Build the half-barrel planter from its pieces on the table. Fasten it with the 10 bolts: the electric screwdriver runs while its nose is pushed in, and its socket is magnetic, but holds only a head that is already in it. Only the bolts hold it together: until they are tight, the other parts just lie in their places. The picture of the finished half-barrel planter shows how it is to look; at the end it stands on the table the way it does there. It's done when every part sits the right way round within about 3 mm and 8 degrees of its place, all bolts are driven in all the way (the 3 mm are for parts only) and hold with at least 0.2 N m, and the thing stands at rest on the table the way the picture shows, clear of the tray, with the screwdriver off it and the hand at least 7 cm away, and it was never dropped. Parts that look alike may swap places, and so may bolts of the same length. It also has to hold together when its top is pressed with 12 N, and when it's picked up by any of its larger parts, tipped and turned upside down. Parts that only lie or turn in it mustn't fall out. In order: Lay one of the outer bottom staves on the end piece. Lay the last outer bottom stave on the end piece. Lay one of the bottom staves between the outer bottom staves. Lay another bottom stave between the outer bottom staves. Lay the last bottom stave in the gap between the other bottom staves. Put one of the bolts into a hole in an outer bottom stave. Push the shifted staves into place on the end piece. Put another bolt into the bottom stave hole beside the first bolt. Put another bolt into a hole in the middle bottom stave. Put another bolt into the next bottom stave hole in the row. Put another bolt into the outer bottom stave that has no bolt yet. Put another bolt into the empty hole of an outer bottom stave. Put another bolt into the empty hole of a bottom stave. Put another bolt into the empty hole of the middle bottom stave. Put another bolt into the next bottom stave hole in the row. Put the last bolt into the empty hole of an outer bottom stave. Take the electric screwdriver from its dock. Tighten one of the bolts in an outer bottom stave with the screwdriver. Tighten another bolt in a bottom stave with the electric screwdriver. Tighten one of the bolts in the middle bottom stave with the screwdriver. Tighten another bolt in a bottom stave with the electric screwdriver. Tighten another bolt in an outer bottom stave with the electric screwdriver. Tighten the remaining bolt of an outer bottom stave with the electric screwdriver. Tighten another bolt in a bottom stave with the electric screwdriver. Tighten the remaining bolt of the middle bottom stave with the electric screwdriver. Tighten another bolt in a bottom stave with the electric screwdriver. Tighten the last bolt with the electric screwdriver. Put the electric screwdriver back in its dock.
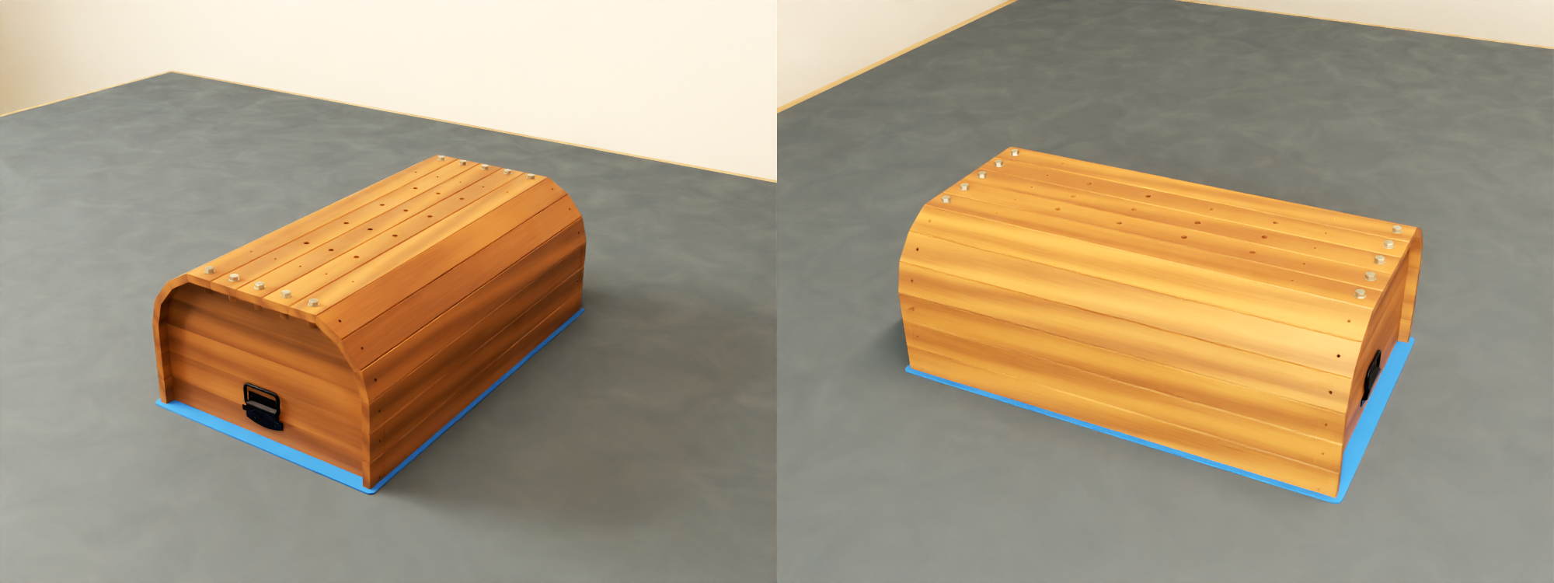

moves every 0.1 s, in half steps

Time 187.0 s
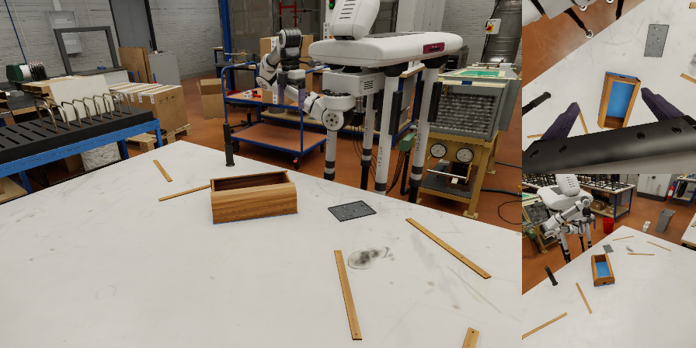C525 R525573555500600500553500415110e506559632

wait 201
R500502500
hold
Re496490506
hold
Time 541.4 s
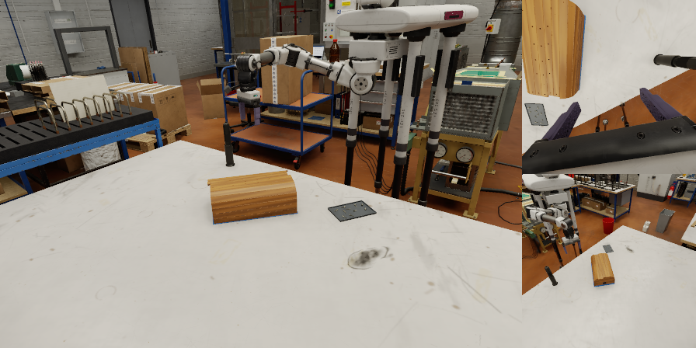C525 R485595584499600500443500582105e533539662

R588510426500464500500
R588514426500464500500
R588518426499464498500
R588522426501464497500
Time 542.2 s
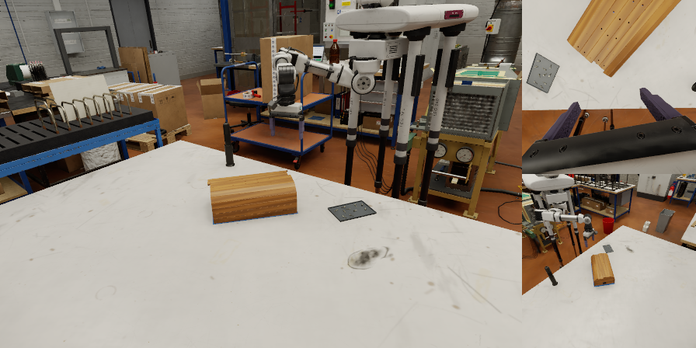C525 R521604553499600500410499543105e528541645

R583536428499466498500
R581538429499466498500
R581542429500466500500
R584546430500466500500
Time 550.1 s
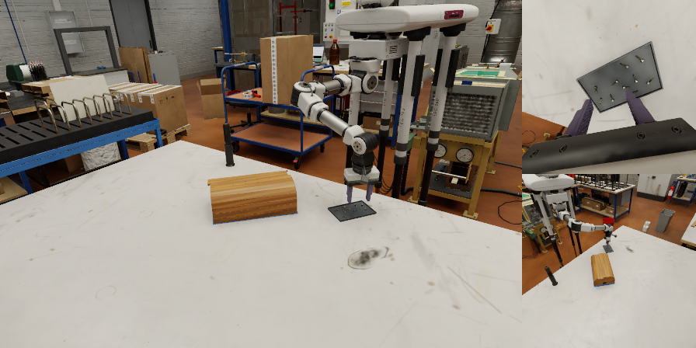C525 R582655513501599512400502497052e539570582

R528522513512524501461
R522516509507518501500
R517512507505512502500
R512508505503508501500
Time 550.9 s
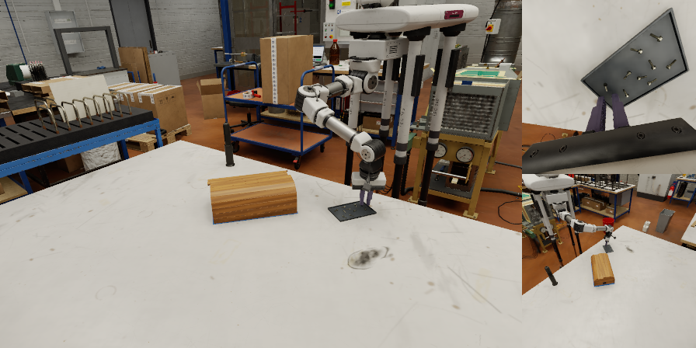C525 R588660516502598519401500513013e542573578

hold
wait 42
R500502496500502500500
R497504484
R496506473500504500500
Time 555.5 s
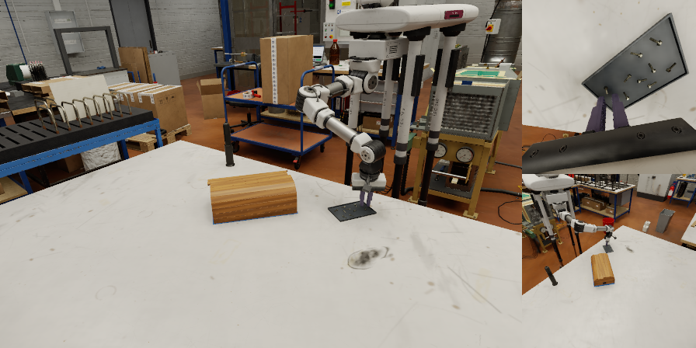C525 R587660514502598519401500514013e543573577

R496506469500504500500
R498508472500504500500
R498510481
R498510492
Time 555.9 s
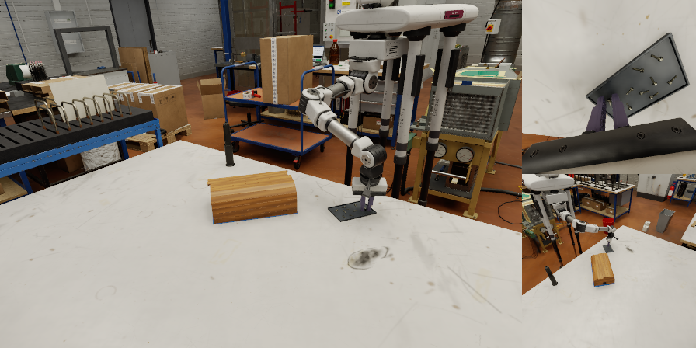C525 R587662509503598519401500517013e546575574

R499508498
hold
R500504500500500500487
hold
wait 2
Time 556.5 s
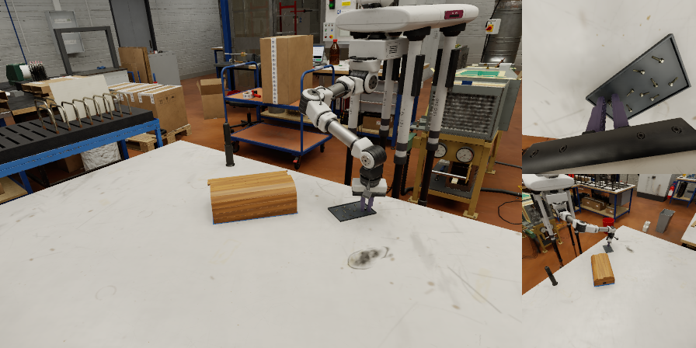C525 R587663509503598519401500516012e546576574

hold
hold
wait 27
R498494501
R496480502500502500500
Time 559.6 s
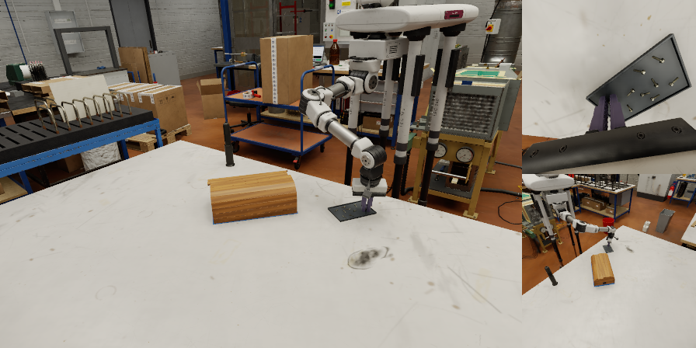C525 R587662509503598519401500516006e546576574

R487460502499504503500
R471448501497508508500
R452440501496512515500
R428436504494518521500e479452526
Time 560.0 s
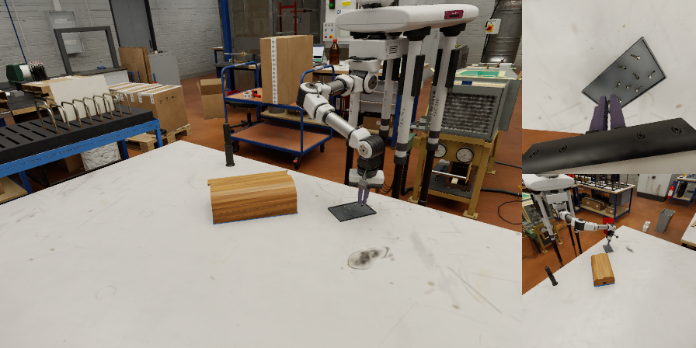C525 R581653509498599517403495522006e543569577

R413436504493522526500
R401440506490524529500
R395448504488526530500
R393452503486526531500
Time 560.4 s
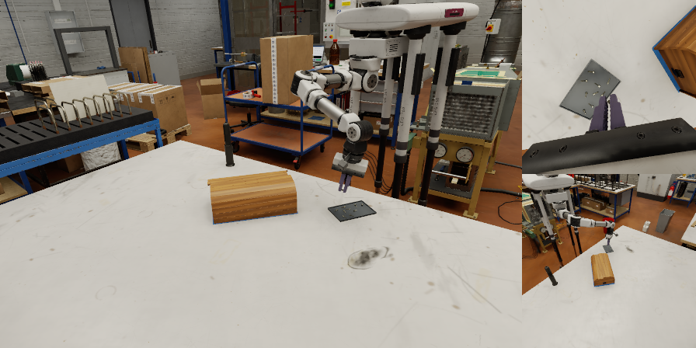C525 R562640510482598511410479539006e539558584

R391458504484528532500
R388460503482528531500
R386462504479526530500
R386464504479526530500
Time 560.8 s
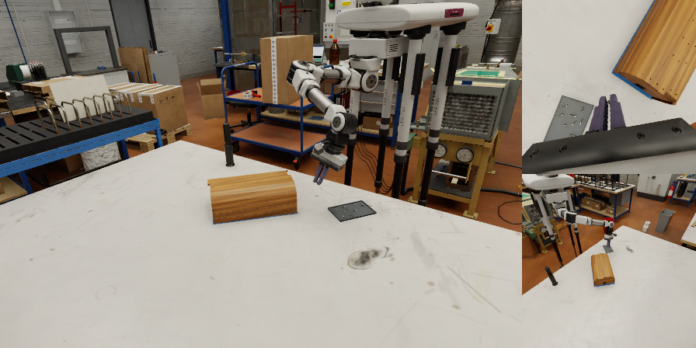C525 R539631511463593505426467558006e536549591

R387468506477526531500
R386470504475526532500
R385474507475524530500
R385478505473524531500
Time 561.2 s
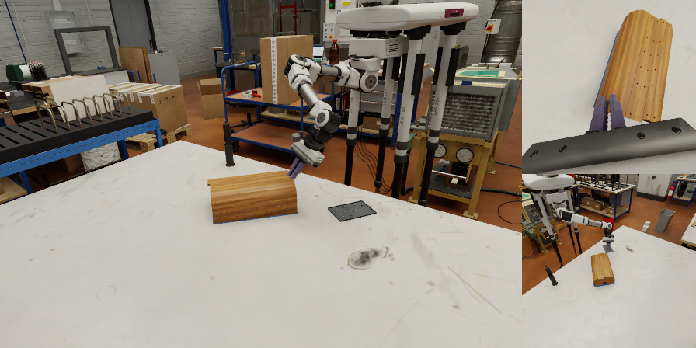C525 R515625512444583498446465576006e534545596

R385482507472524529500
R386486504469522528500
R385490505467520529500
R385494505467520529500
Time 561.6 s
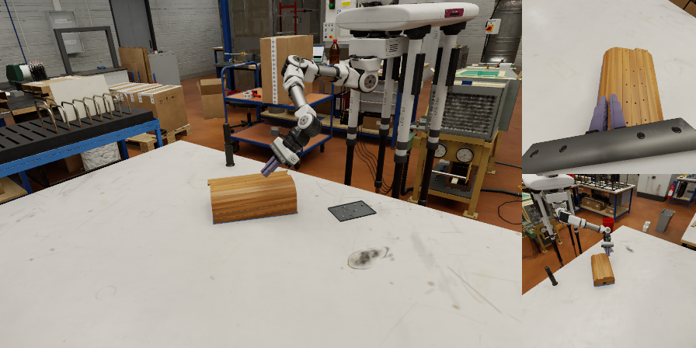C525 R492622513427568493466474590006e532547601

R389500505468518526500
R395506504468516526500
R409516504471512523500
R427524505476510519500
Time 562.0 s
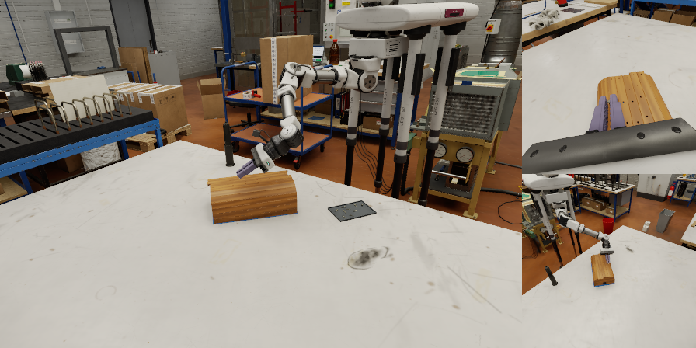C525 R470623515415552489481490598006e530555602

R446528504482506513500
R462526500487504511500
R478520500492502506500
R488516499
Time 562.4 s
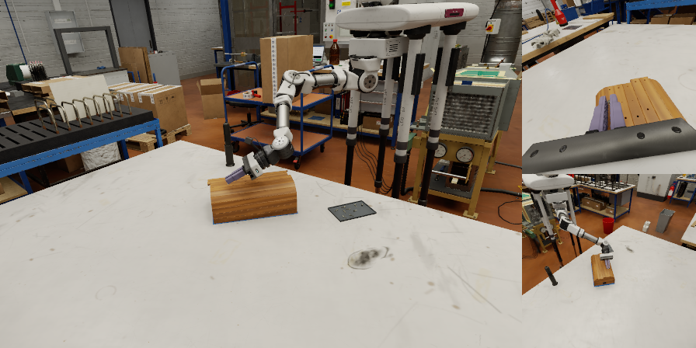C525 R461628515411545487485498599006e529562602

R493508499496500502500
R496504500
hold
R498502501
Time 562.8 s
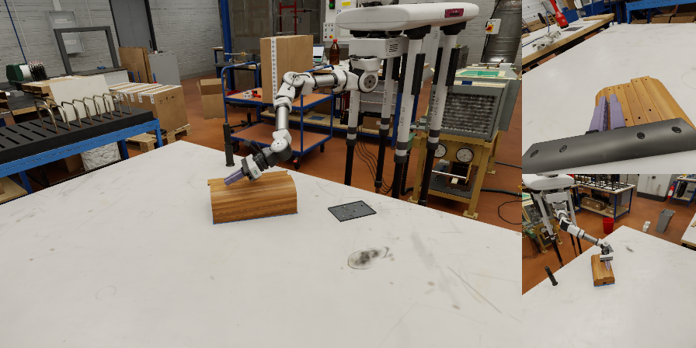C525 R460629515411544487485500599006e529563602

hold
hold
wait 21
R497500499
R486500498
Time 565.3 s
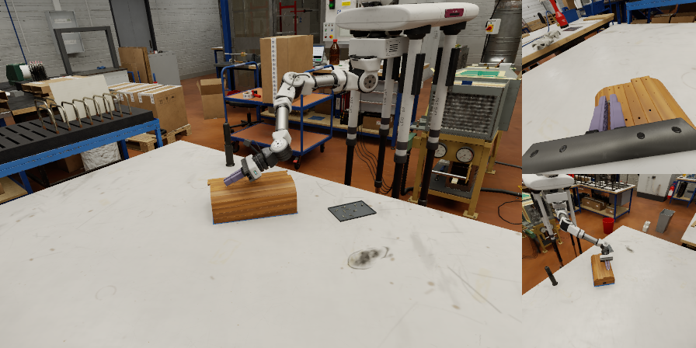C525 R460629515411544487485500599006e529563602

R473502495
R462502494
R457502494
R460500495
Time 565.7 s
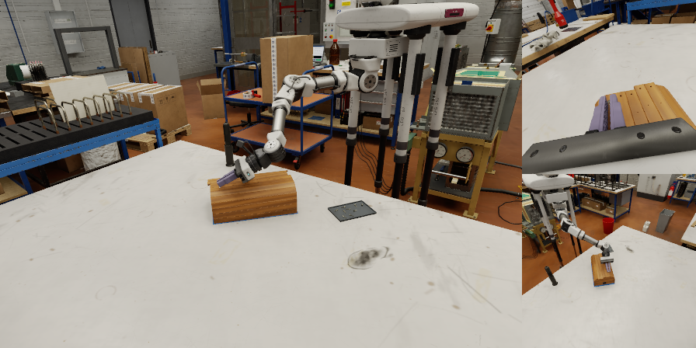C525 R453630514411544487485500599006e530566600

R469502495
R480502496
R490502498
R496504500
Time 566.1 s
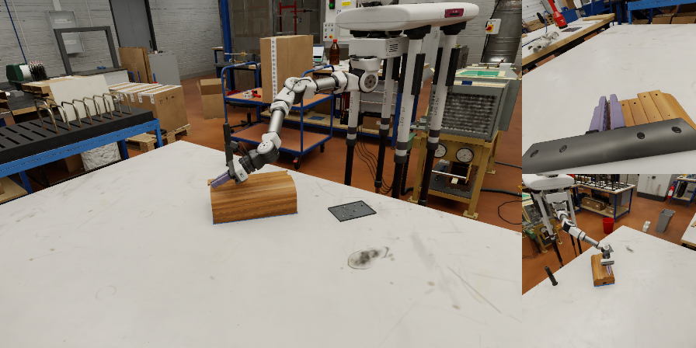C525 R448630513411544487485500599006e530568598

hold
hold
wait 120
R500502500
R500502500501500497500
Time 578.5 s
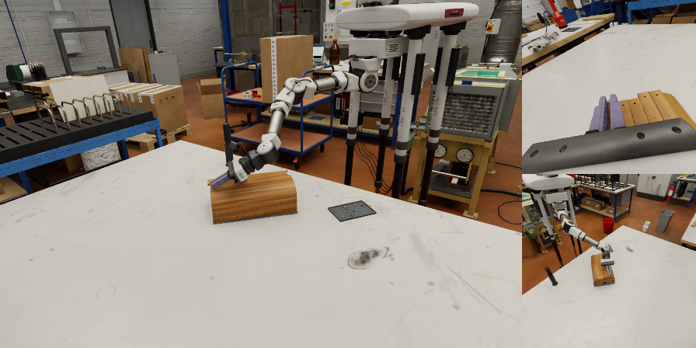C525 R448630513411544487485500599006e530569598

R500502500
hold
hold
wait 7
R500500500499500503500
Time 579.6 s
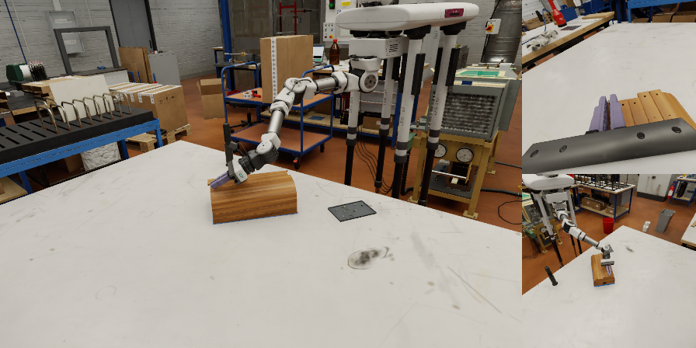C525 R448631513412545487485499599006e530569598

hold
R500502500
hold
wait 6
R498500501501500497500
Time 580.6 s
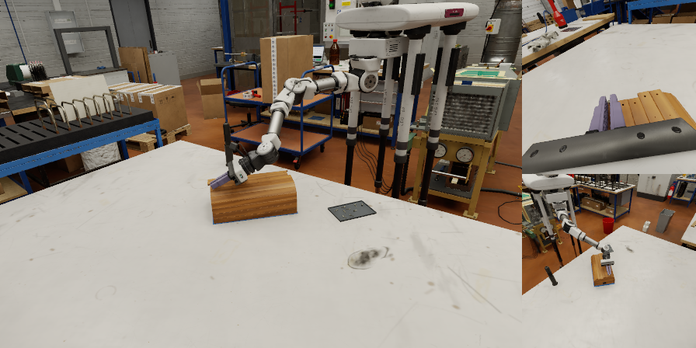C525 R448631513411544487485500599006e530569598

hold
hold
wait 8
R500504500
R500506500
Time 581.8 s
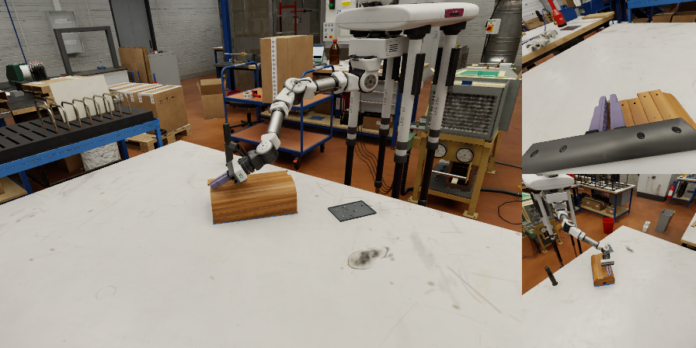C525 R448631513412545487485499599006e530569598

R500506500
R500504500
R500506500
hold
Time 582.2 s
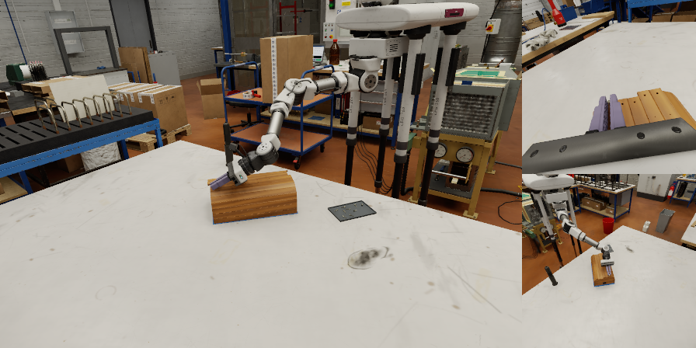C525 R448632513412545487485499599006e531570598

hold
hold
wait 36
R500500500500500500514
R500500500500500500506
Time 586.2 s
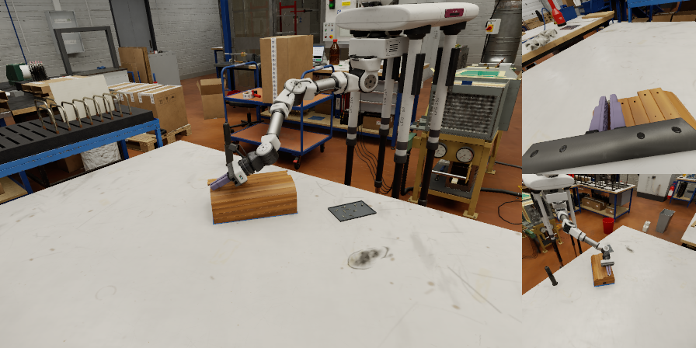C525 R448632513412545487485499599006e531570597

hold
hold
hold
hold
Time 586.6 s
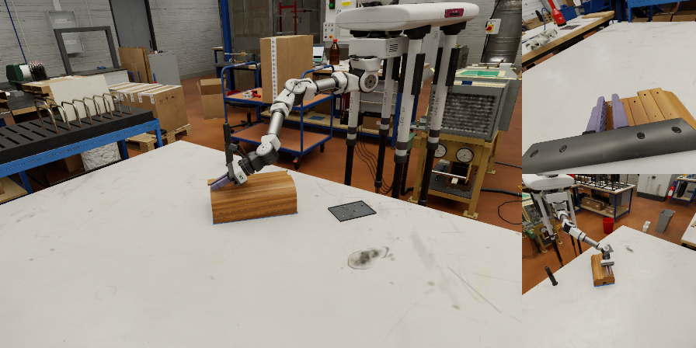C525 R448632513412545487485499599012e531570597

hold
R503494501
R507482501
R509472500
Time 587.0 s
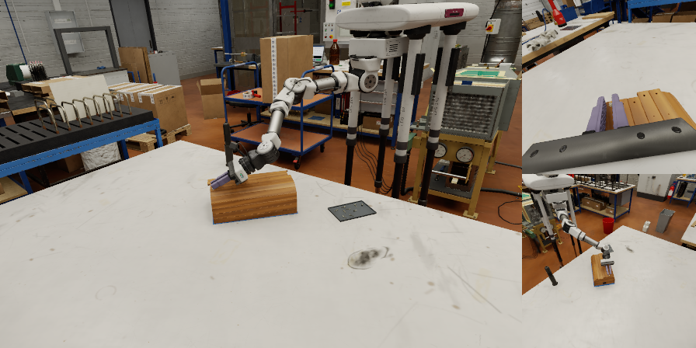C525 R449630513412545487485499599012e530568598

R506470499
R503476501
R500484500
R500492500
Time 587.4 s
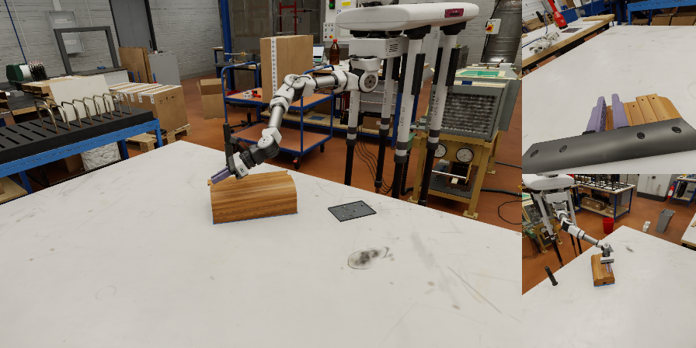C525 R449626514412545487485499599012e530565600

R500494500
R500496500
hold
hold
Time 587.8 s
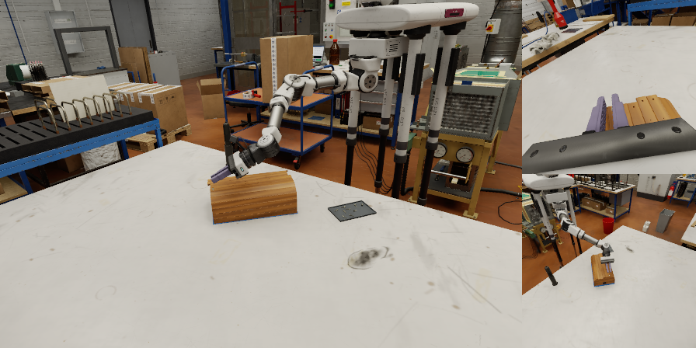C525 R449625514412545487485499599012e530565600

hold
hold
hold
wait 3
B506500500
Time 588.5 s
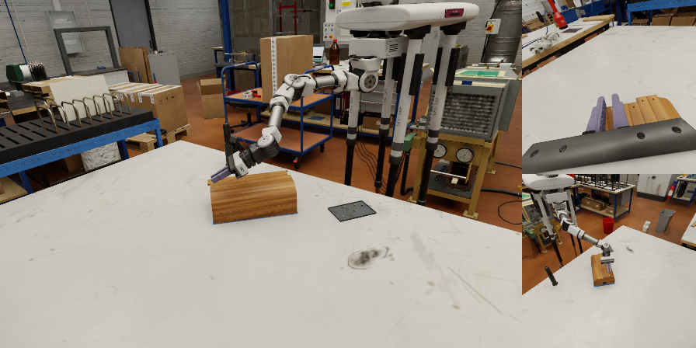C525 R449625514412545487485499599012e530565600

B519499500
B535498500
B549498500
B556498500
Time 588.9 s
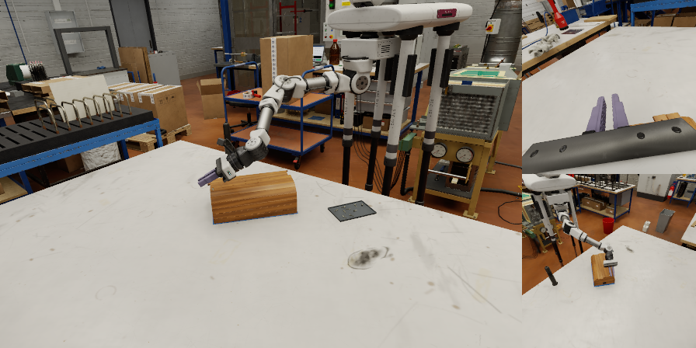C525 R436625506412545487485499599012e519565594

B557498500
B550498499
B538498499
B521499500
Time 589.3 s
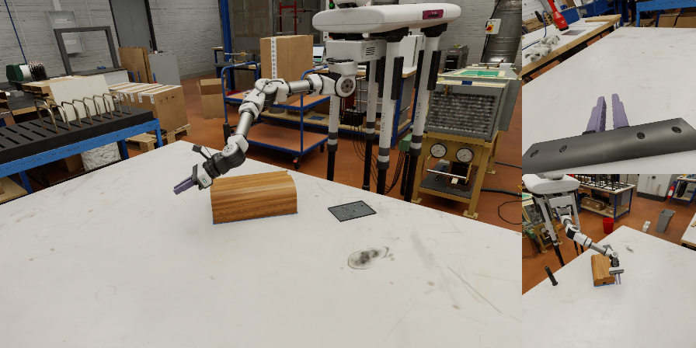C525 R418626497412545487485499599012e501565583

hold
hold
hold
hold
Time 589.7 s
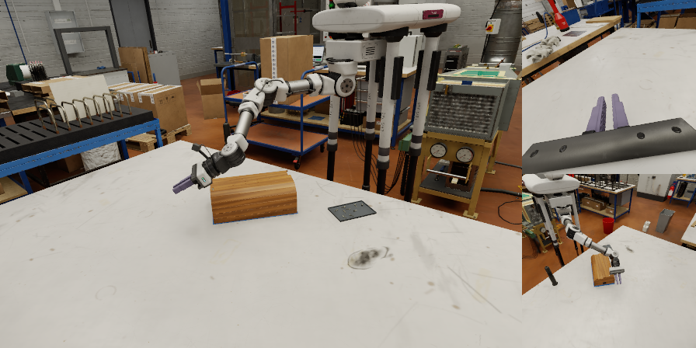C525 R419625497412545487485499599012e500565582

hold
hold
hold
hold
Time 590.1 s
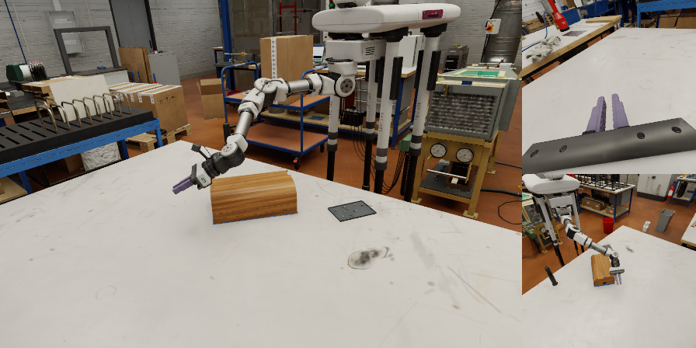C525 R419625497412545487485499599012e500565582

hold
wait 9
R500500500500500500515
R503502510500500496500
R508504521501500488500
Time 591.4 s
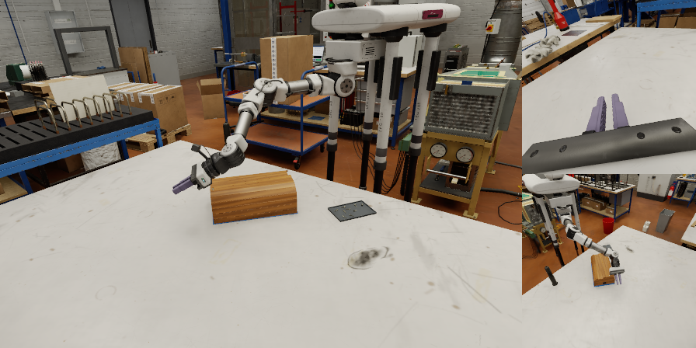C525 R419625497412546487485500599012e499564583

R512506534505500478500
R518510542506500466500
R524514553507500454500
R526516558509500445500
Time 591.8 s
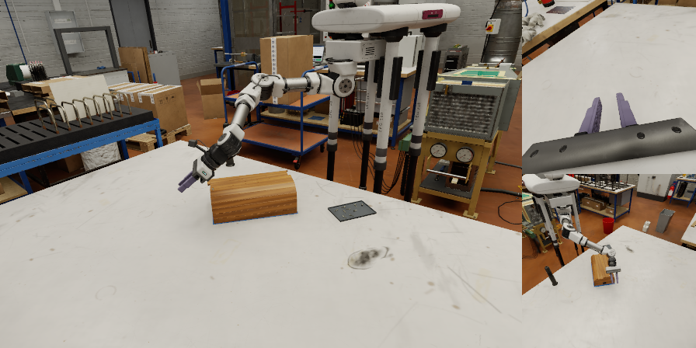C525 R422627505424564489485499599027e497560592

R529516559508500438500
R531516558510500437500
R532516558510500437500
R534514557510500437500
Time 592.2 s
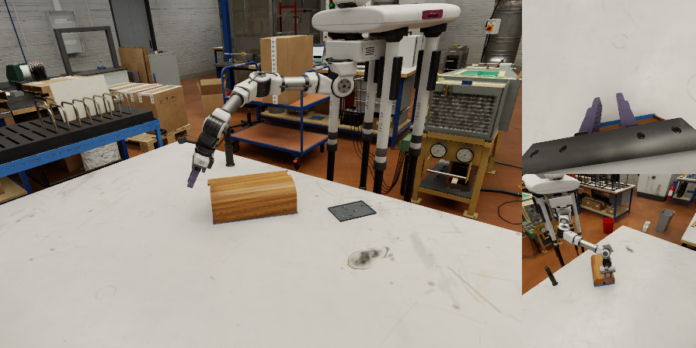C525 R428630517458590494485499599027e495560599

R531510554508500443500
R528508549507500450500
R524506544506500462500
R519506540505500473500
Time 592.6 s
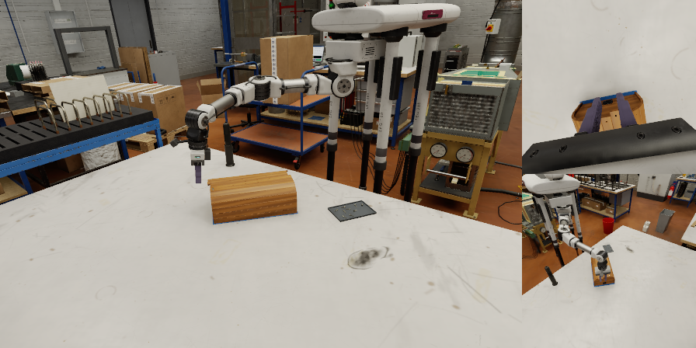C525 R434632528491600499484500599027e495564599

R512514530503502483500
R509524518
R505526506501500497500
R504522503
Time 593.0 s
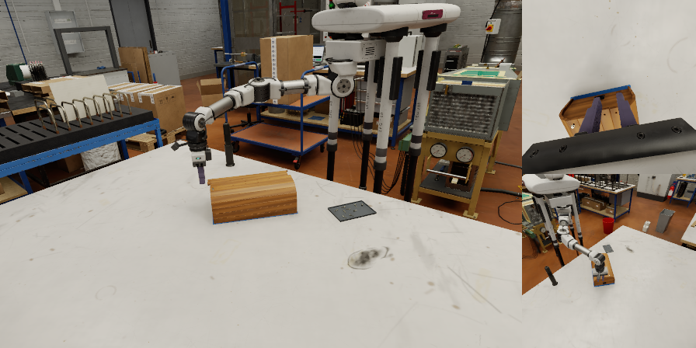C525 R436636532499600500485500599027e494566601

R502514499
R500508500
hold
hold
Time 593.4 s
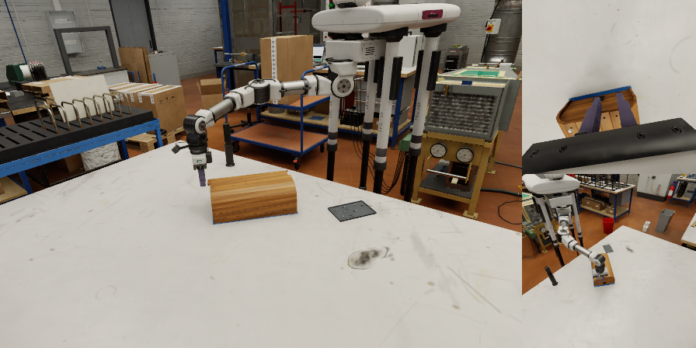C525 R436638532499600500485500599027e494567601

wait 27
R503500501
R509500500
R511500499
R507500501
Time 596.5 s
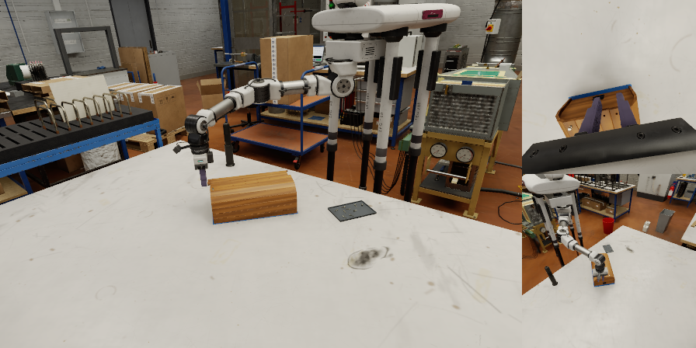C525 R438638532499600500485500599027e494567602

R504500503
R503500501
R504500500
R504500500
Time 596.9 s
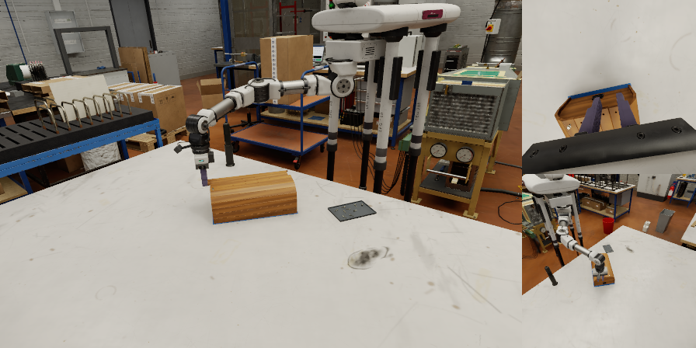C525 R438638532499600500485500599027e494567603

R504500500
R504500500
R506500499
R505500502
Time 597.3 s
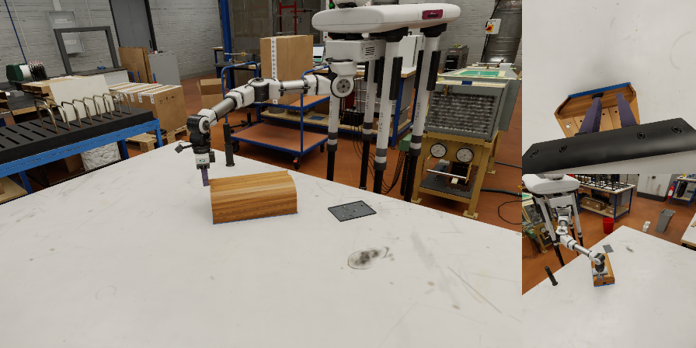C525 R439638532499600500485500599027e494566604

R505500502
hold
R503502501
R502502499
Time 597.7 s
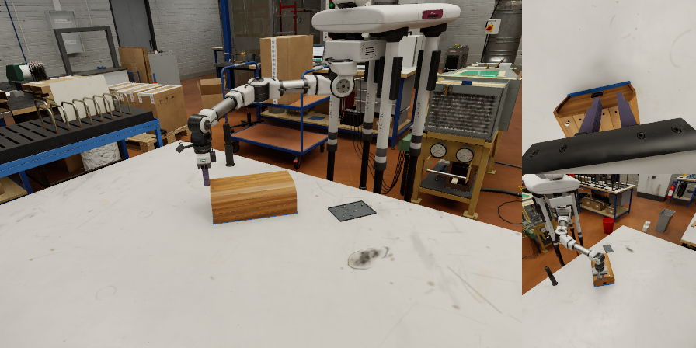C525 R440638532499600500485500599027e494566604

hold
hold
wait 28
R501500502
R503500501
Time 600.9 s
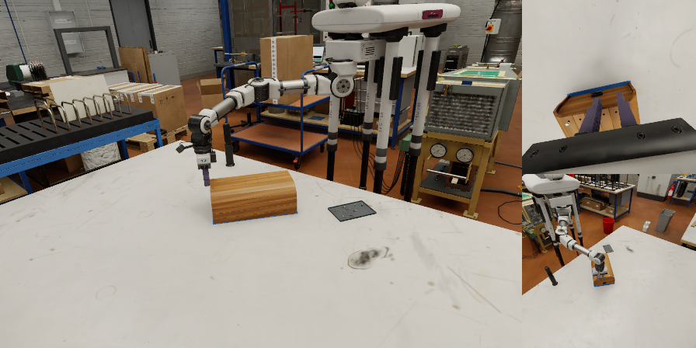C525 R440638532499600500485500599027e494566604

hold
hold
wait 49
R495500498
R483500497
